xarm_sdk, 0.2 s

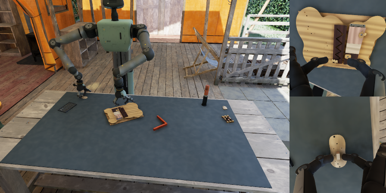R 257 -351 10, -2 0 -100, -97 25 2, 18, tips 0 -19 129, 23 103 129, 0 17 131, -23 103 129. L 496 115 99, -4 5 -100, 50 -87 -7, 44, tips 0 32 129, 23 -102 129, 0 -30 131, -23 -102 129. Base. Camera 1807 455 987, -85 -9 -52, -11 99 0
right.set_servo_cartesian([257.1, -351.0, 10.0, 179.0, -0.1, -104.5])
right.set_gripper_position(124)
right.move_thumb(0.0, -19.1, 128.5)
right.move_index(23.0, 102.7, 129.1)
right.move_middle(0.0, 17.0, 130.6)
right.move_ring(-23.0, 102.7, 129.1)
left.set_servo_cartesian([495.7, 115.4, 99.4, -176.2, 0.4, 29.8])
left.set_gripper_position(300)
left.move_thumb(0.0, 31.9, 128.8)
left.move_index(23.0, -102.4, 129.0)
left.move_middle(0.0, -30.3, 130.9)
left.move_ring(-23.0, -102.3, 129.1)
base.move(0.0, 0.0, 0.0)

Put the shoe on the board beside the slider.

right.set_servo_cartesian([256.6, -351.0, 8.4, 179.5, -0.3, -104.5])
right.set_gripper_position(126)
right.move_thumb(0.0, -19.1, 128.6)
right.move_index(23.0, 102.7, 128.6)
right.move_middle(0.0, 16.7, 130.0)
right.move_ring(-23.0, 102.7, 128.6)
left.set_servo_cartesian([495.7, 115.5, 99.4, -176.3, 0.4, 29.8])
left.set_gripper_position(299)
left.move_thumb(0.0, 32.5, 128.7)
left.move_index(23.0, -102.4, 128.9)
left.move_middle(0.0, -30.3, 130.8)
left.move_ring(-23.0, -101.7, 129.5)
base.move(0.0, -0.1, 0.0)
